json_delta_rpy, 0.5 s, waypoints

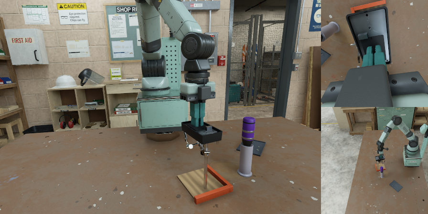R 417 77 213, 0 0 -100, 27 -96 0, 7. Camera 917 -73 391, -97 7 -24, 8 100 -4

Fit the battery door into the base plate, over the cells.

{"arm": {"position": {"x": 0.3, "y": 0.2, "z": -3.0}, "grip": 0.00}}
